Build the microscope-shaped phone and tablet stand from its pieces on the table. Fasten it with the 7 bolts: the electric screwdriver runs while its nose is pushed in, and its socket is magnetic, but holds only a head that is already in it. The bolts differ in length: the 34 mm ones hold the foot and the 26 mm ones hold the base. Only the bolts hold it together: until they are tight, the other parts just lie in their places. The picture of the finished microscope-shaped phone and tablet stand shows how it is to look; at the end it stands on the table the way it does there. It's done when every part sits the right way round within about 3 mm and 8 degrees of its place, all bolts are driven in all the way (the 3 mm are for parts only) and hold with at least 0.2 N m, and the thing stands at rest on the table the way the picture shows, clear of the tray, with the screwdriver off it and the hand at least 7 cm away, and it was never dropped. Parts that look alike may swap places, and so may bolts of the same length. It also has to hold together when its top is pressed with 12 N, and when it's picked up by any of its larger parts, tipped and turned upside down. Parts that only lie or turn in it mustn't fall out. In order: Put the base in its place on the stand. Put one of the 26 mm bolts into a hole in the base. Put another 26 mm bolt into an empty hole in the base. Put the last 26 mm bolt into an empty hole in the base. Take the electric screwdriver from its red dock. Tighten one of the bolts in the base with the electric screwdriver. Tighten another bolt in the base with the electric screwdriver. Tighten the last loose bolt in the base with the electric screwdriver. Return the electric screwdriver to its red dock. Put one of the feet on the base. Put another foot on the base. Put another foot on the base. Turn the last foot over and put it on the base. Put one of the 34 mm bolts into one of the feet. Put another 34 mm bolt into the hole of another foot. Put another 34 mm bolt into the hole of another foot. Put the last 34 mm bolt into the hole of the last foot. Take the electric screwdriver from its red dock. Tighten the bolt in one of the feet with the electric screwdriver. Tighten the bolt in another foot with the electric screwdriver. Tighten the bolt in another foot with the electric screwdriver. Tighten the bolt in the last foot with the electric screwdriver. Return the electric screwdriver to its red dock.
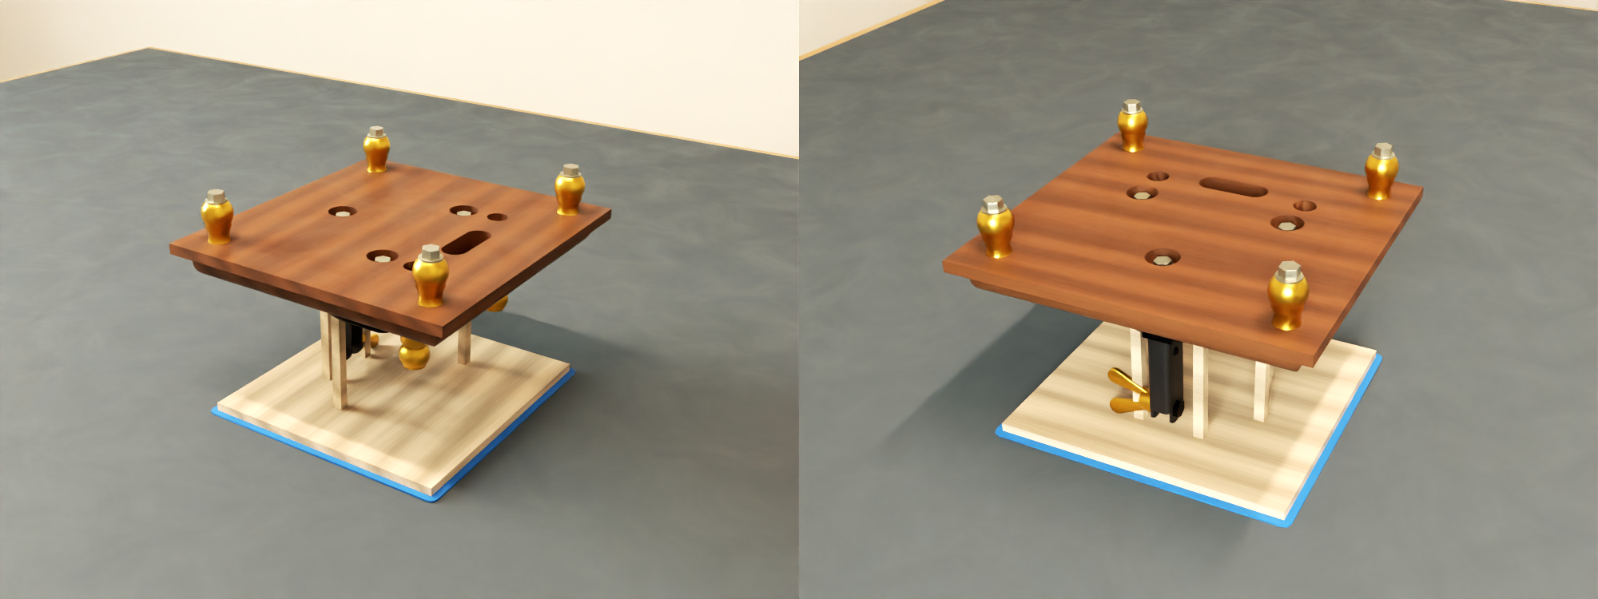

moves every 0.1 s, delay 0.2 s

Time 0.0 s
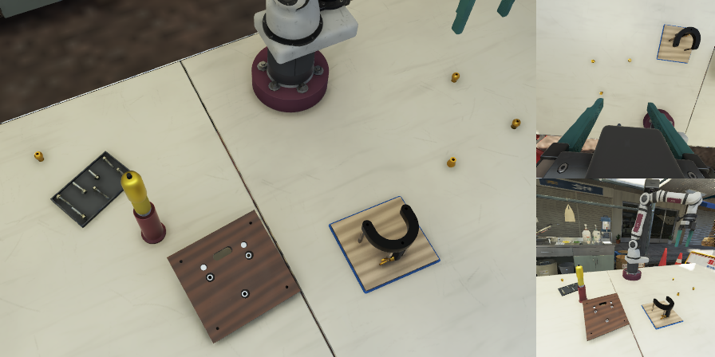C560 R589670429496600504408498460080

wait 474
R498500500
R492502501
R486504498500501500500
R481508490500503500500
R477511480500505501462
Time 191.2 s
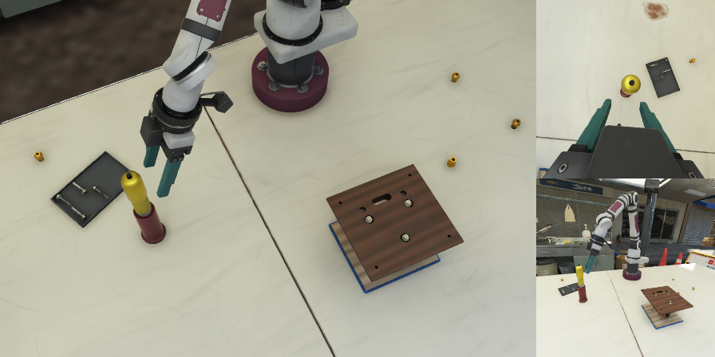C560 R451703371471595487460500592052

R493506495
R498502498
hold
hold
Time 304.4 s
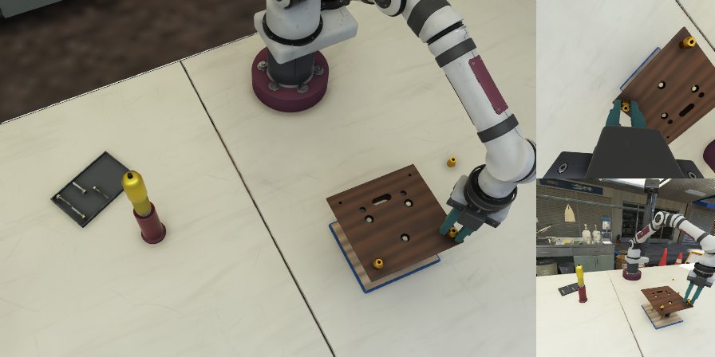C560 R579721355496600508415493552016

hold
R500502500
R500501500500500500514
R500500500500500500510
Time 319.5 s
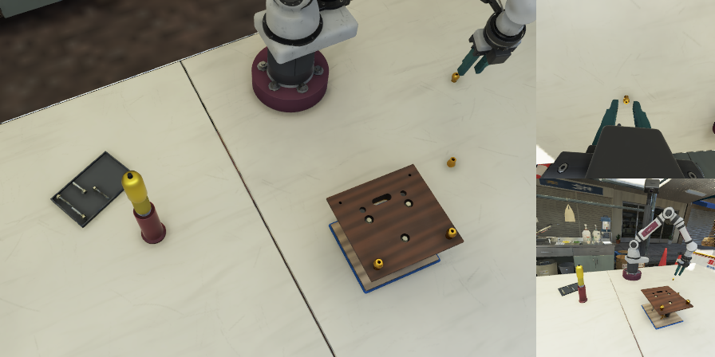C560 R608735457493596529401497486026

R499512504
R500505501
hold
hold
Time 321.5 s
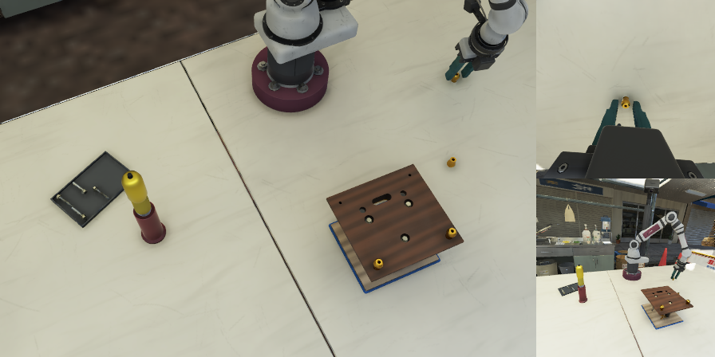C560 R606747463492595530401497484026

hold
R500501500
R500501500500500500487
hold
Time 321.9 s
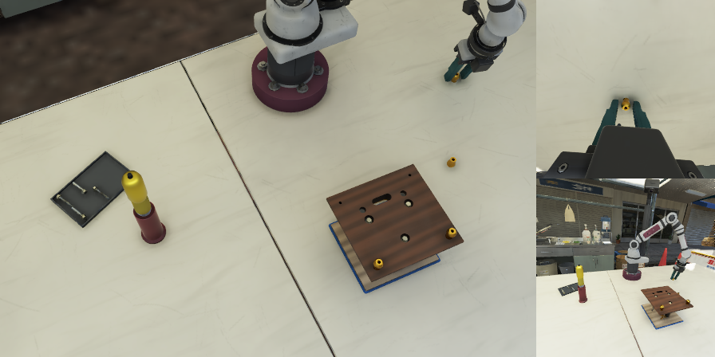C560 R606748463492595530401497484026

hold
hold
hold
R500497500500500500496
R499492500
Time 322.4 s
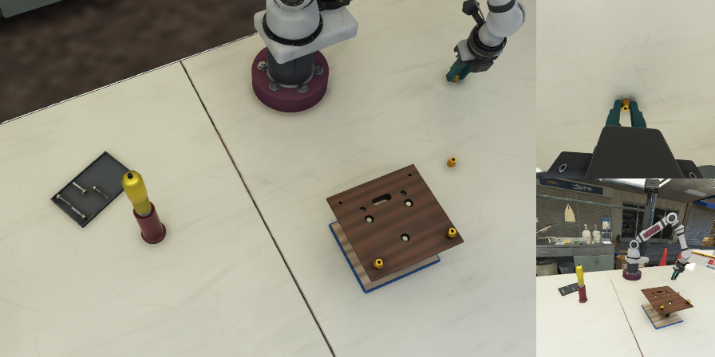C560 R606748463492595530401497484016

R499485500
R500480500
R500484500
hold
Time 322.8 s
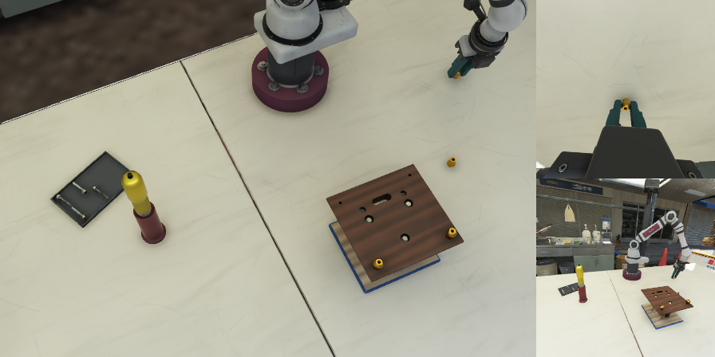C560 R606744463493595530401498484016

hold
hold
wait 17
R500497499
R500490496
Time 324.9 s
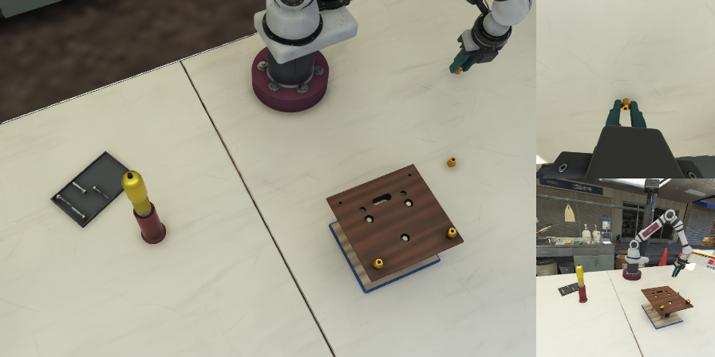C560 R606741463492595530401497484016

R499482490
R499475478
R498471467
R495471460500500500500
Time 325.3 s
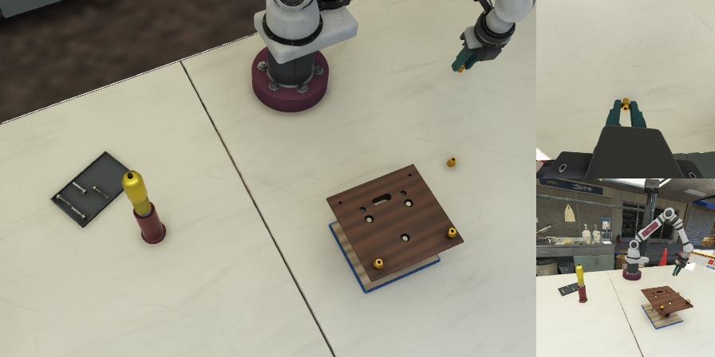C560 R606736461493595530401498484016

R493473455
R491478453
R490481453
R487483453
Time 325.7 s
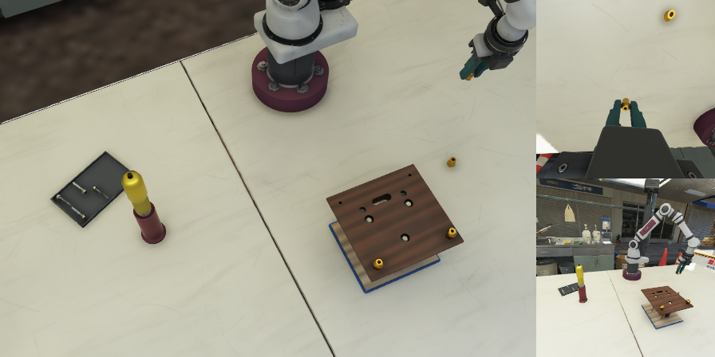C560 R604724444494595531401499484016

R483483453499500500500
R478484453
R475486454
R473489453
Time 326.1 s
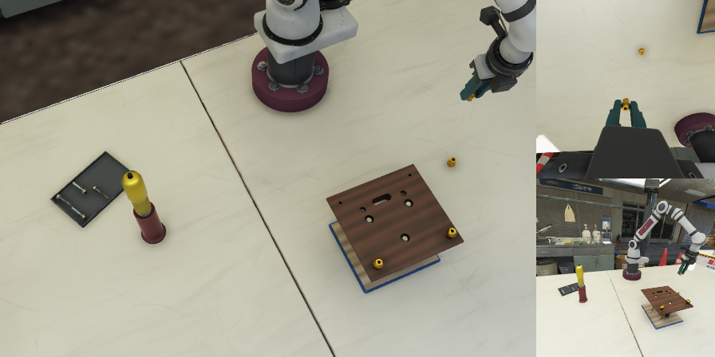C560 R598717425494595531401499484016

R470492453
R467494455
R465496458500500500500
R462499462
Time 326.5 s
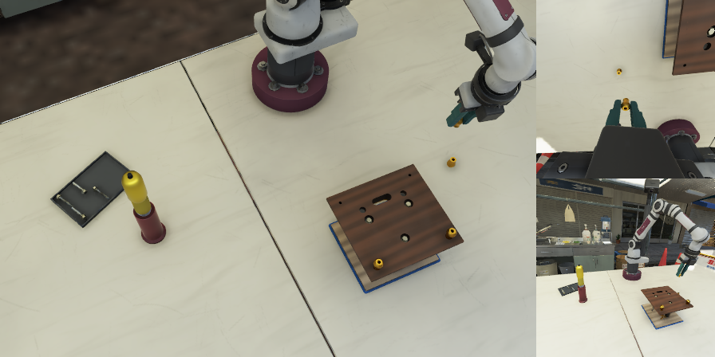C560 R587712406495595531401499484016

R462503466
R467508473
R475513480
R485516488
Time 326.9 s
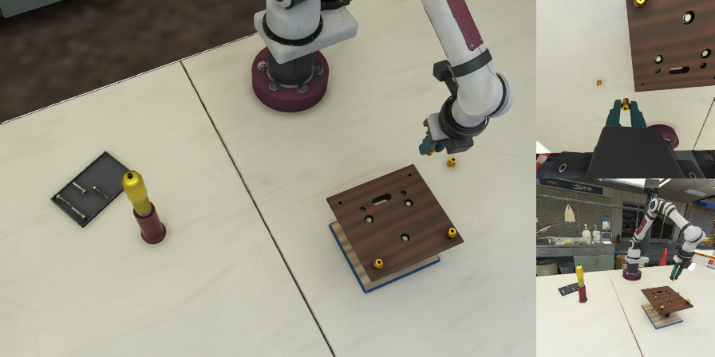C560 R572712391496595532401501485016

R493516494
R498514497
R499510498
R500505499
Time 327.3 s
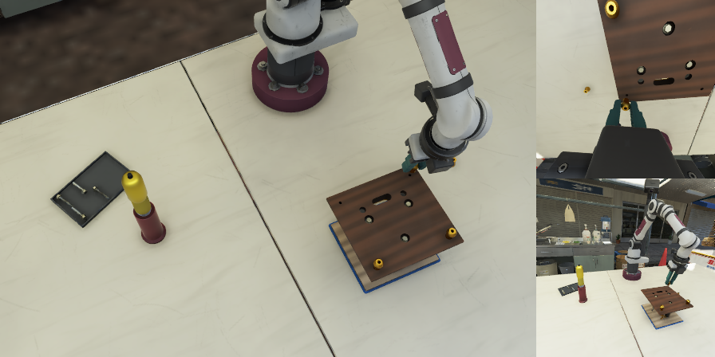C560 R566719387495595531401500484016

hold
hold
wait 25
R500501501499500500500
R500502501
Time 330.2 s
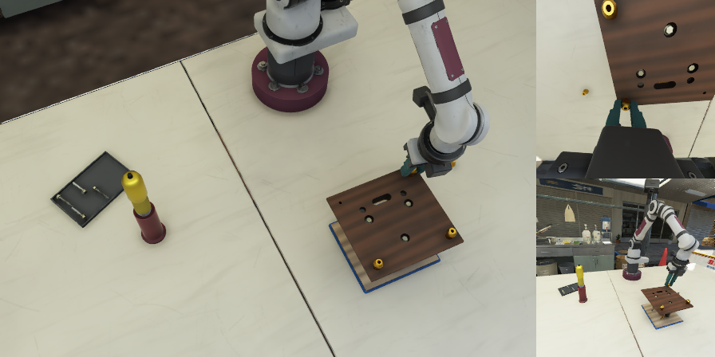C560 R566720386495595531401500484016

R500502501
hold
R500501500
R500501500
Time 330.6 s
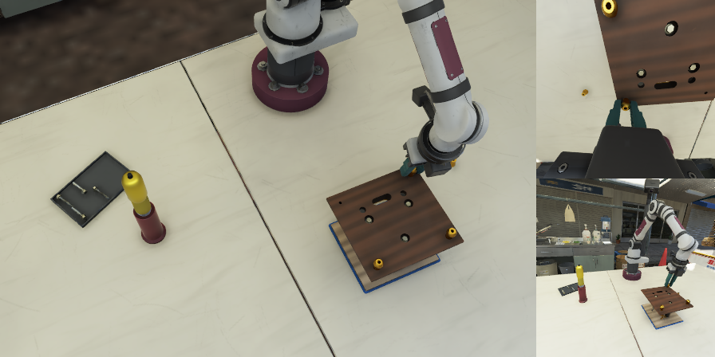C560 R566721387495595530401499484016

R500501500
R500501500500500500514
R500501500500500500510
hold
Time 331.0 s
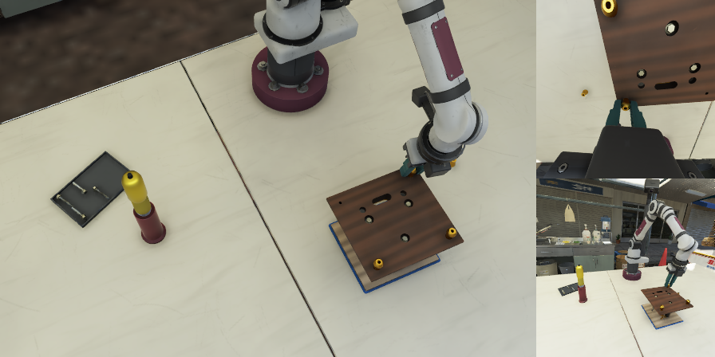C560 R566722387495595530401499484016

hold
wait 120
R500499500
R500495499
R501488499
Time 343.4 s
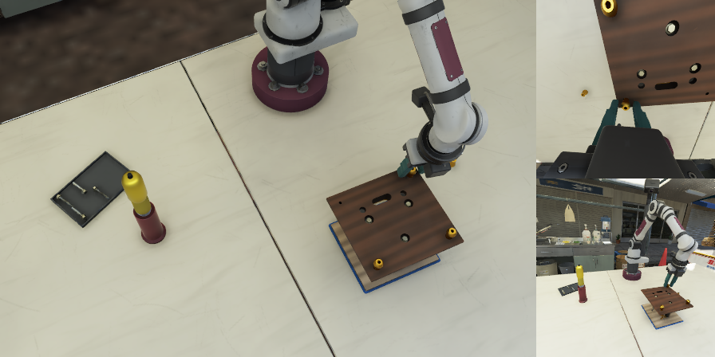C560 R566722387495595530401499484026

R505481500499501501500
R509477503498502503500
R517482508495505506500
R525490514492508508500
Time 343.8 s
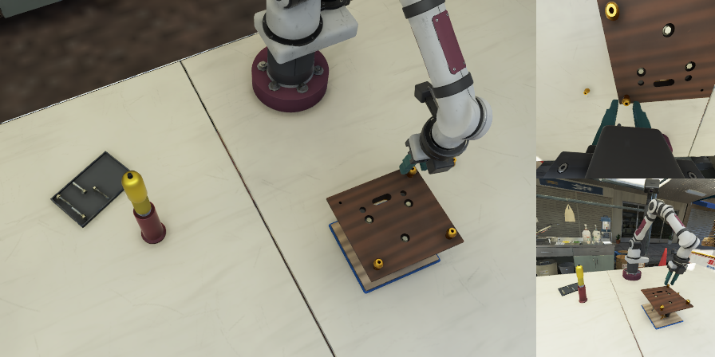C560 R567717387494595529401499485026

R528499517490510508500
R526504518489511507500
R525509519488511506500
R525513519488511504500
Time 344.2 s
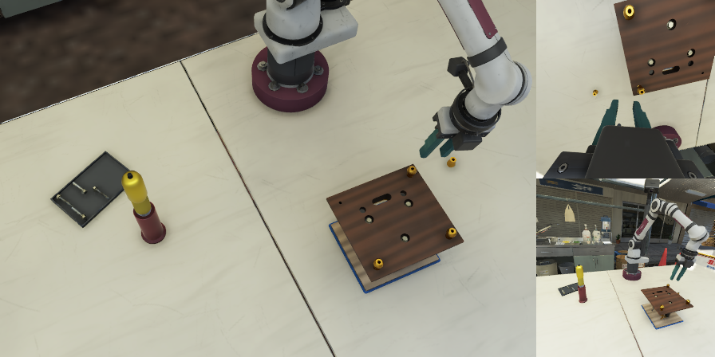C560 R576712391487597520401488495026

R523518519488510501500
R521522519488510499500
R519524519489510498500
R518526518490509496500
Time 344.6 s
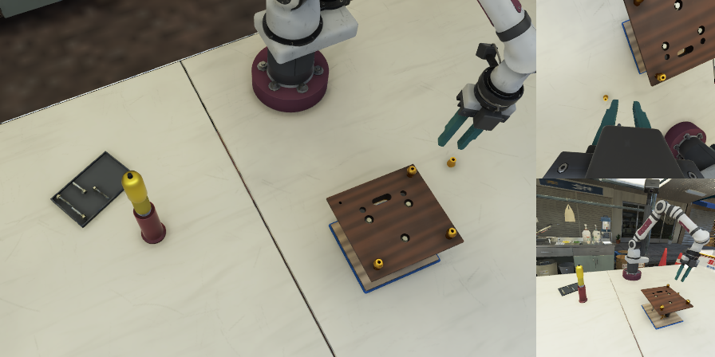C560 R586717399482598505403481513026

R516529514491509494500
R514531511491509492500
R509532507493507492500
R505532505496505494500
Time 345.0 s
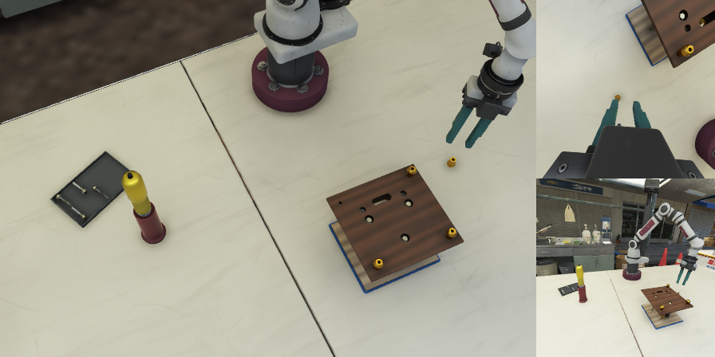C560 R593728406486599492405488528026

R501527502499503496500
R500519500
R500510498500500499500
hold
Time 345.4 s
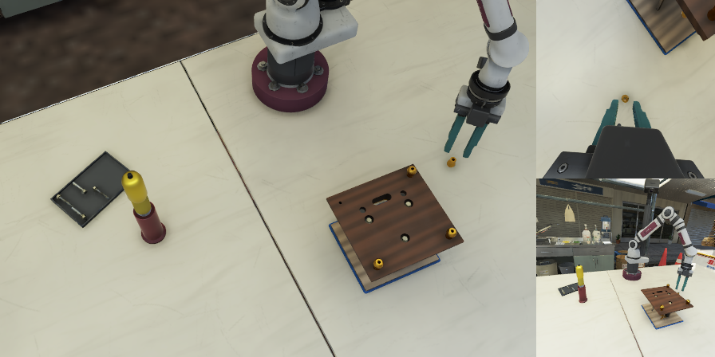C560 R595740408492599486407498537026

R500501500
hold
R500500500
hold
hold
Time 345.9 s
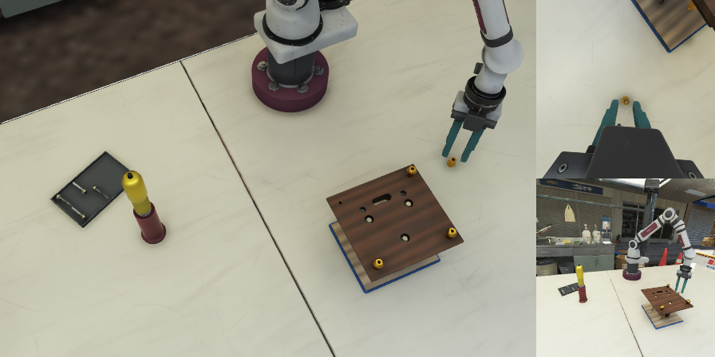C560 R595743407493599486407499537026

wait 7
R500502500
R499506499
R499510498
R499512498
R500511498
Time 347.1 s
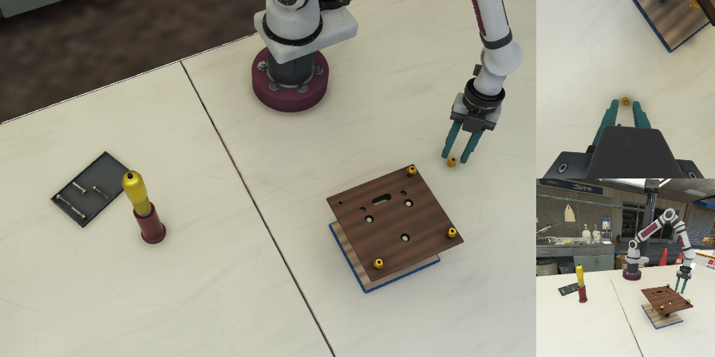C560 R595745407493599486407499536026

R500509499
R500505499
hold
hold
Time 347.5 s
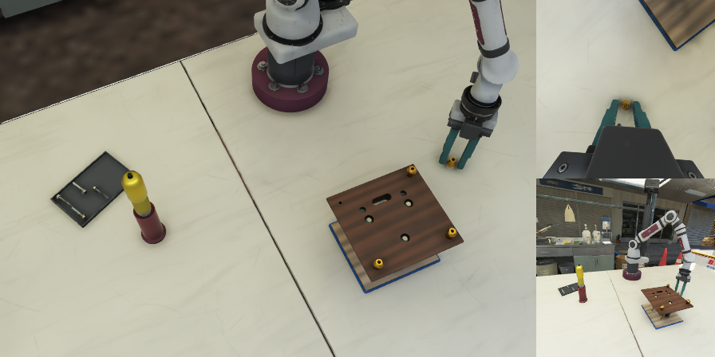C560 R595749407493599486407498537026

R499500500500500500487
hold
R500500500
hold
hold
